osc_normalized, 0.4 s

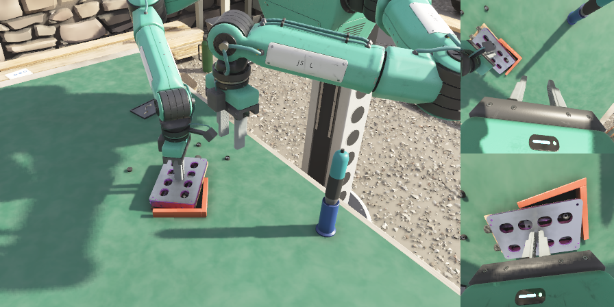R 576 87 808, 0 0 -100, 68 73 0, 7. L 561 302 1041, -1 -1 -100, 0 100 -1, 44. Base. Camera 975 886 1527, -46 -66 -59, -82 57 0

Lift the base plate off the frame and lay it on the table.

[0.002, 0.003, 0.045, 0.000, 0.000, 0.000, 1.00, 0.000, 0.000, 0.000, 0.000, 0.000, 0.000, 0.20, 0.000, 0.000, 0.000]
